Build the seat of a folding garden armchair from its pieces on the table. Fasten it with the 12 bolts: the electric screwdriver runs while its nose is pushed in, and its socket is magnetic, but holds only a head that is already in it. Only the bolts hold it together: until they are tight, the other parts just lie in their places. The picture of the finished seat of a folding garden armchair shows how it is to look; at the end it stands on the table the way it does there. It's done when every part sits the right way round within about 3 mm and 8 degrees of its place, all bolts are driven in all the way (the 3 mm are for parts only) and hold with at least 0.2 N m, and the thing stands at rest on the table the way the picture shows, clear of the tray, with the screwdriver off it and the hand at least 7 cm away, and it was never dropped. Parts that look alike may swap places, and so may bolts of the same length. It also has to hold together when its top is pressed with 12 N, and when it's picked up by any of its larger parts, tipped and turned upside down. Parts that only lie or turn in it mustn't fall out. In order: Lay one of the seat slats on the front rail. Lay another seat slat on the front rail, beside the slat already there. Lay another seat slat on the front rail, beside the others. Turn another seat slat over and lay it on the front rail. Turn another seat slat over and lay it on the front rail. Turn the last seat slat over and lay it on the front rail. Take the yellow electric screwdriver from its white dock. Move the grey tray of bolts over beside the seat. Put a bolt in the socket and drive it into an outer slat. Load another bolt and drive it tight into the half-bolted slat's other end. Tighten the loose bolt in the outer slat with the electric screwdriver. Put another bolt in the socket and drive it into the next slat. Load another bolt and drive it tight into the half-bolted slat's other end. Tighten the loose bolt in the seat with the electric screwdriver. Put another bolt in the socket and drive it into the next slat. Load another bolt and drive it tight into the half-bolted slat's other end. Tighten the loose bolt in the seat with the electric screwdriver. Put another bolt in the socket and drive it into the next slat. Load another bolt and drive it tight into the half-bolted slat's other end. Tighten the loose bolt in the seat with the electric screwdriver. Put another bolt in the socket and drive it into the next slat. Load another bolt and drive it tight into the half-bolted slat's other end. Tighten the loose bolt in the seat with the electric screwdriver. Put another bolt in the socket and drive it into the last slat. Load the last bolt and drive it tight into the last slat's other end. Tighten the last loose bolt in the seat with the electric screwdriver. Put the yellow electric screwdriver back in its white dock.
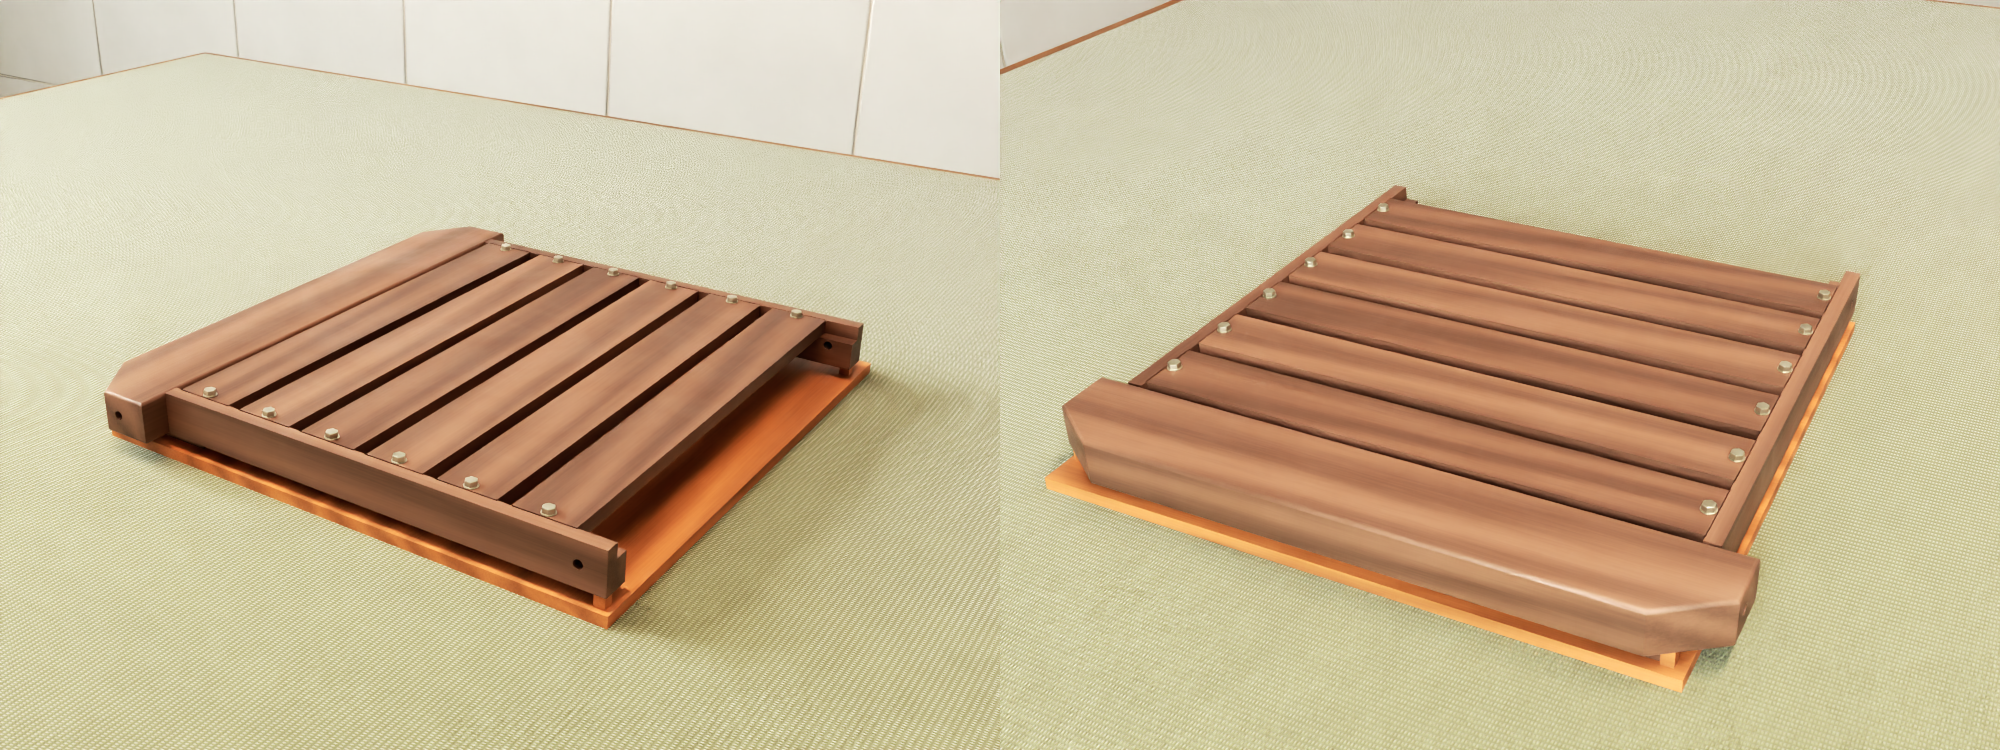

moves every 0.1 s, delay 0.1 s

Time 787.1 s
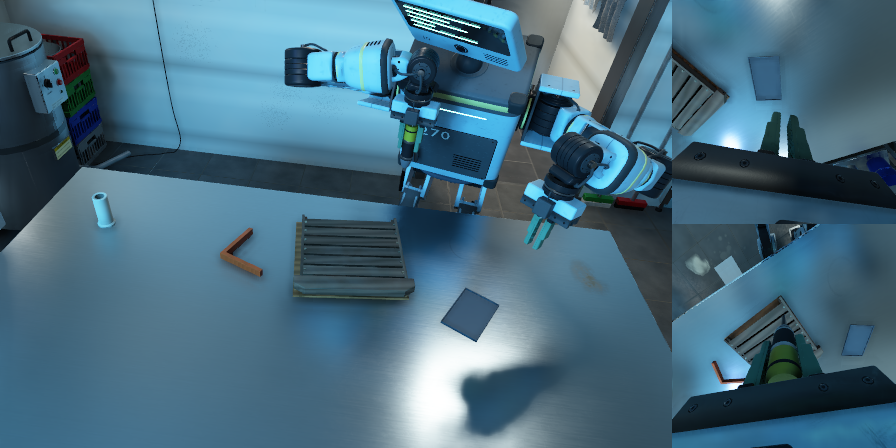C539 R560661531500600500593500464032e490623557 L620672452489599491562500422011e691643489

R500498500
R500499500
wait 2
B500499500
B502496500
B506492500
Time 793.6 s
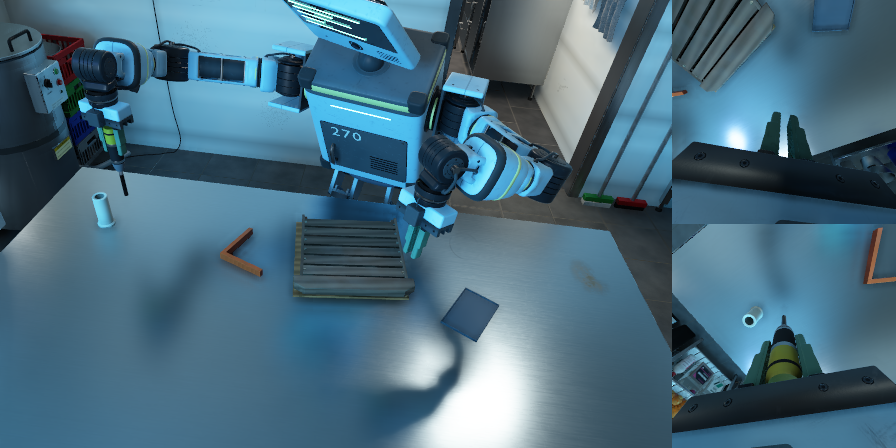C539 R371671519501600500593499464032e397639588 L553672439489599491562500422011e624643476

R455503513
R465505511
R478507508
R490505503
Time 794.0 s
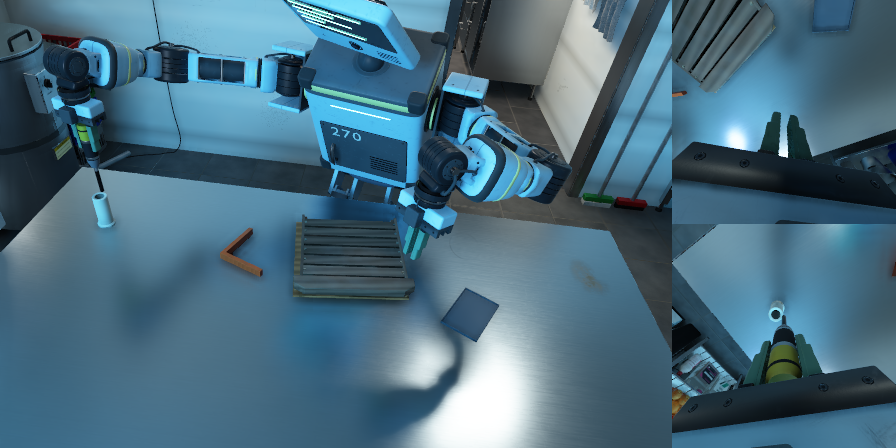C539 R356673525501600500593499464032e397639586 L552672439489599491562500422011e624643476

hold
hold
hold
hold
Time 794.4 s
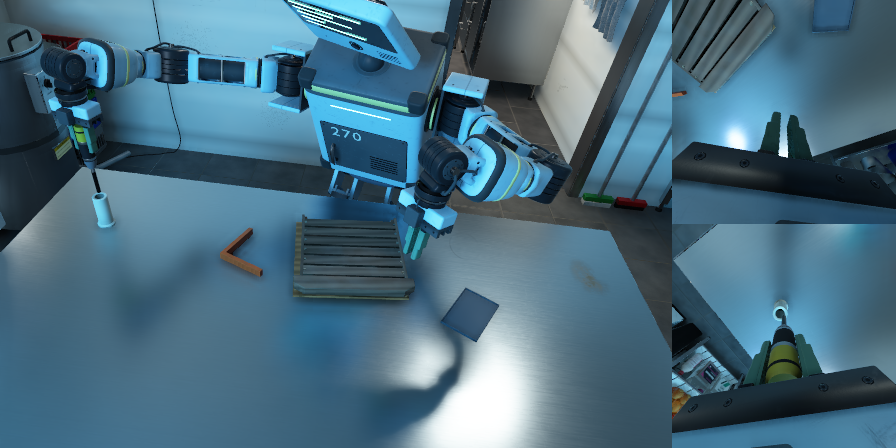C539 R355674525500600500593500464032e397640586 L553672439489599491562500422011e624643476

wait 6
R499501501
R496507504
R494515506
R495525505
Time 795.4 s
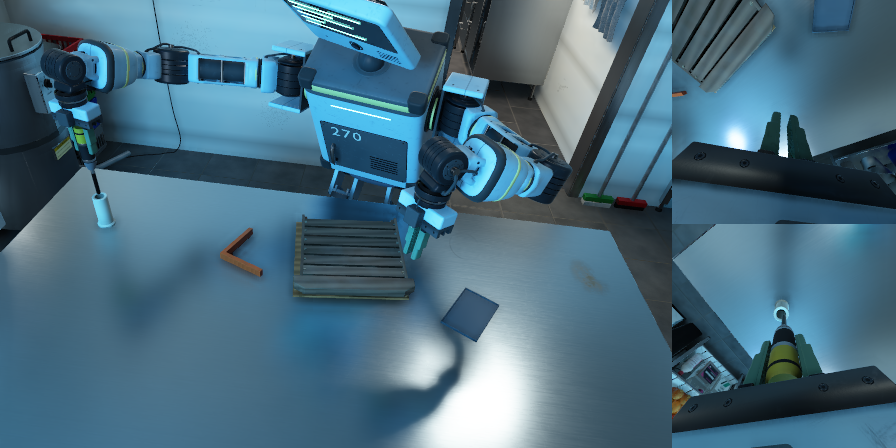C539 R354677526500600500593500464032e397641587 L553672439489599491562500422011e624643476

R498531503
R500532501
R500527500
R500521500
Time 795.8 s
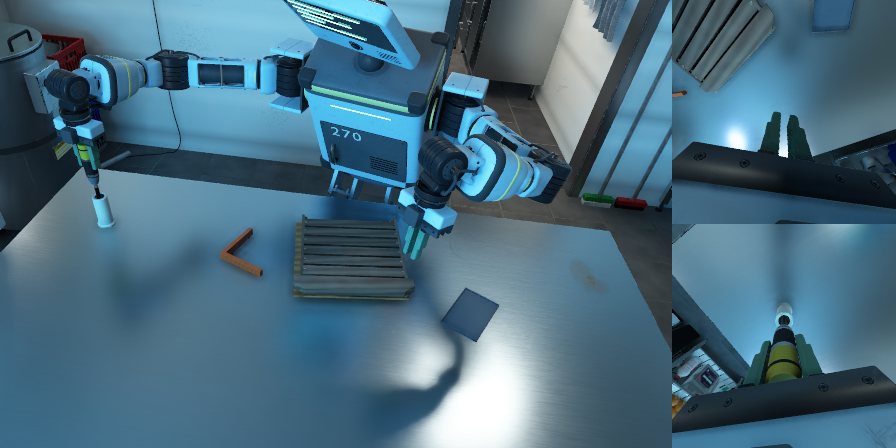C539 R353691526500600500593500464032e396646590 L552672439489599491562500422011e624643476

R500517501
R500515500
R500513500
R500512500
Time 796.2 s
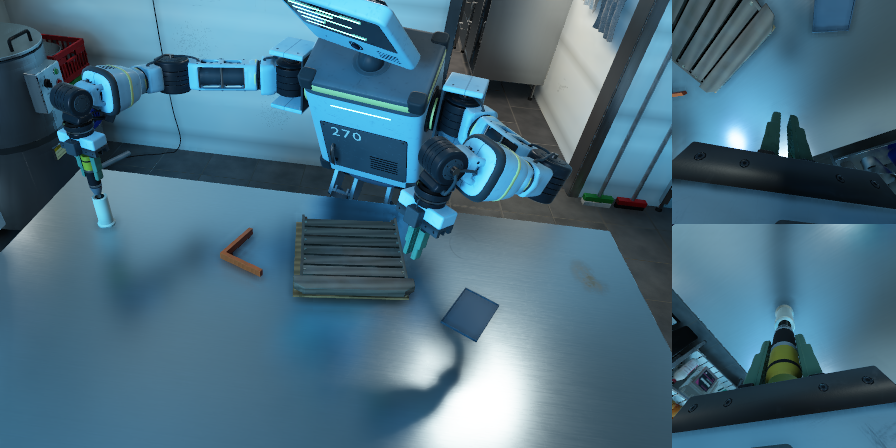C539 R353698526500600500593500464032e396649590 L553672439489599491562500422011e624643476

R500509500
R501507500
R500505500
hold
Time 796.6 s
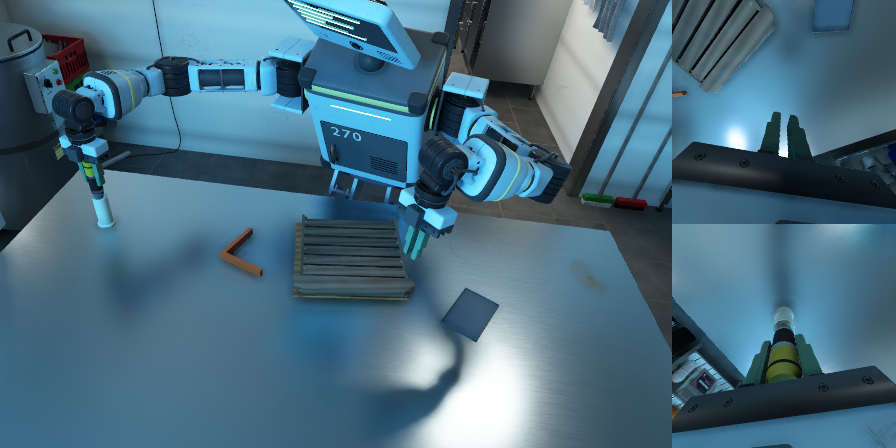C539 R353701527501600500593499464032e396650591 L553672439489599491562500422011e624643476

hold
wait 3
R499502500500500501528
hold
hold
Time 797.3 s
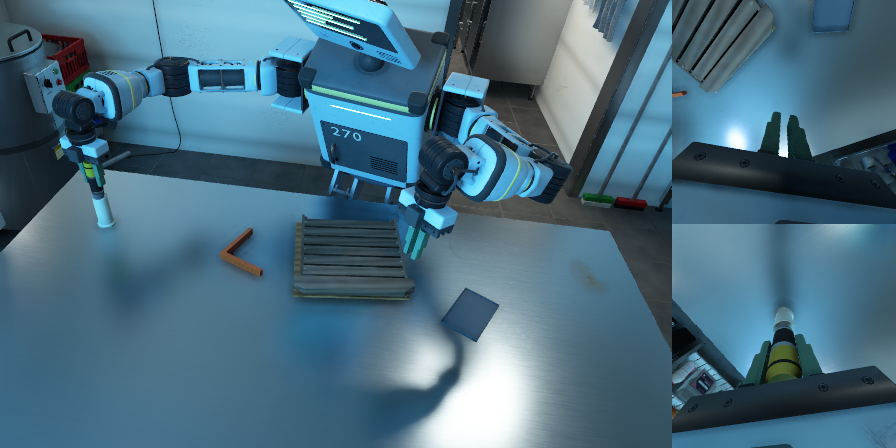C539 R353702527500600500593500464048e396650590 L553672439489599491562500422011e624643476

hold
hold
hold
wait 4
R500497500
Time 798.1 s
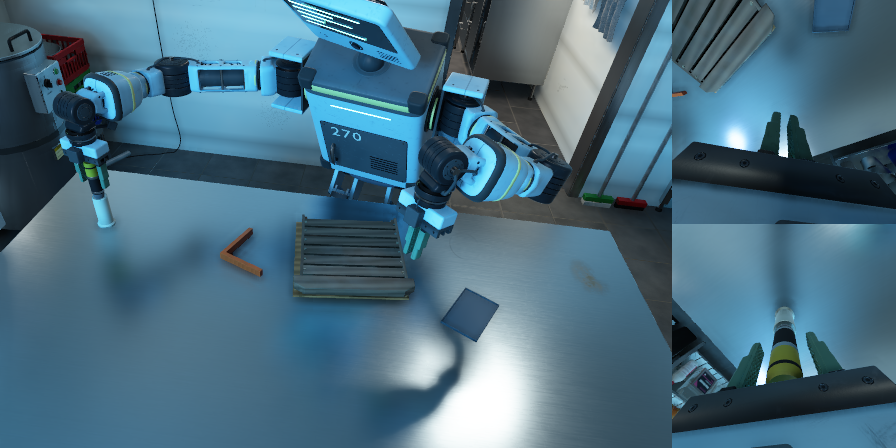C539 R353702527500600500593500464060e396650591 L553672439489599491562500422011e624643476

R500489500
R500479499
R500468499e500486497
R501460500
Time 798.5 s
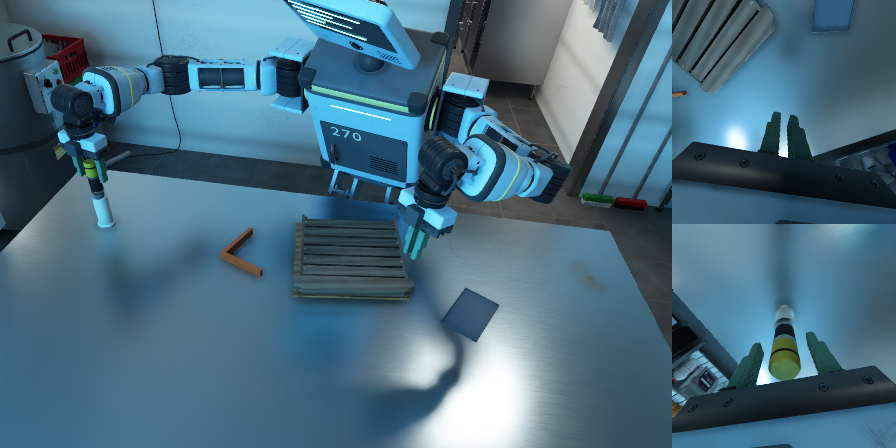C539 R353691527500600500593500464060e396647590 L553672439489599491562500422011e624643476

R501457500
R500458500
R499467500
R500476500
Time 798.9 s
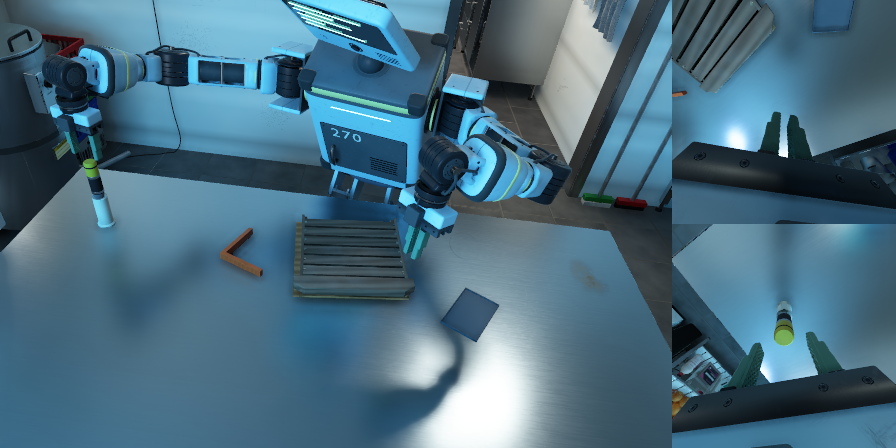C539 R353676527500600500593500464060e397641587 L553672439489599491562500422011e623643476

R500488500
R500496500
hold
hold
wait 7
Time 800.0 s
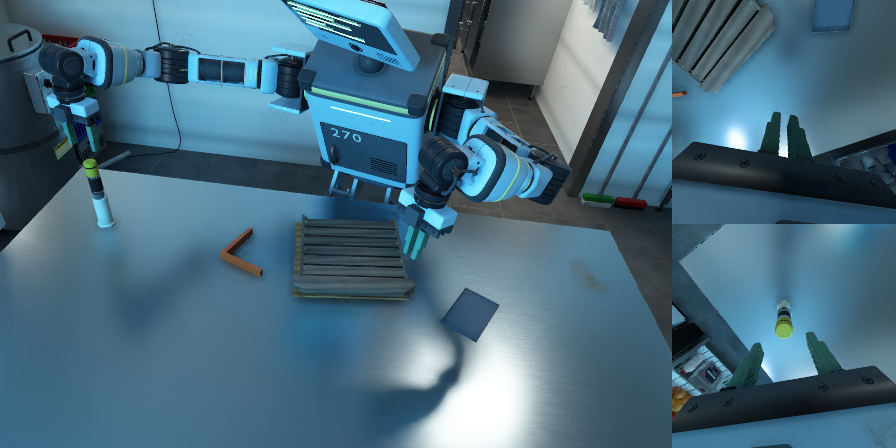C539 R353673527500600500593500464060e397640586 L553672439489599491562500422011e623643476

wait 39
L500500500500500500540
L500500500500500500540
L500500500500500500540
L500500500500500500540
L500500500500500500540
L500500500500500500540
L500500500500500500530
hold
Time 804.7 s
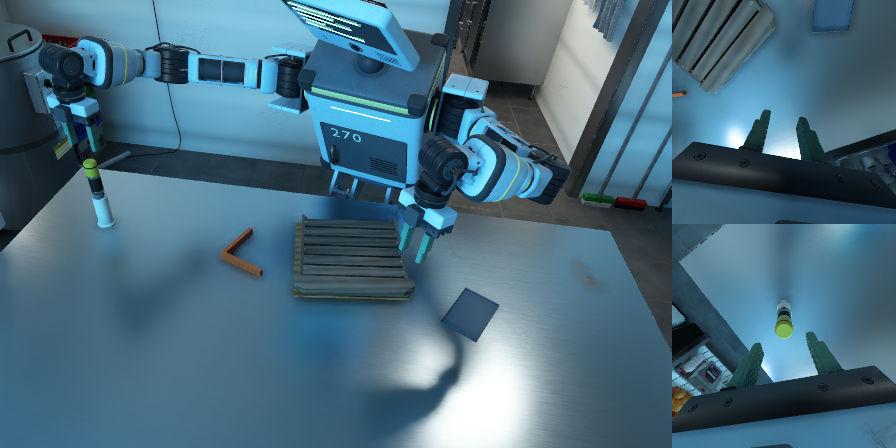C539 R353673527500600500593500464060e397640586 L553672439489599491562500422052e623643476

hold
hold
hold
hold
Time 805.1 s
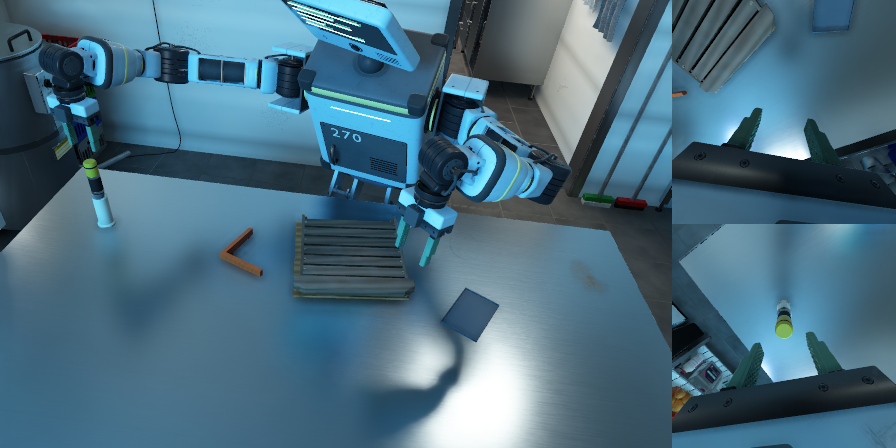C539 R353673527500600500593500464060e397640586 L553672439489599491562500422060e623643476

hold
hold
hold
hold
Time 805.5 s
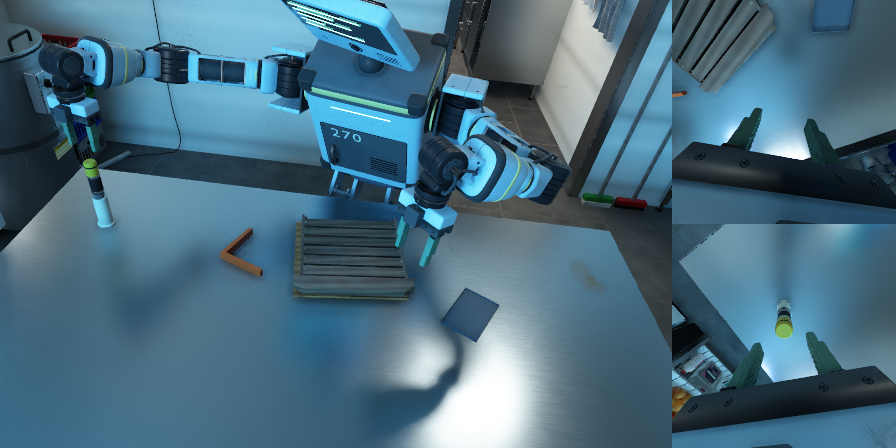C539 R353673527500600500593500464060e397640586 L553672439489599491562500422060e623643476

done
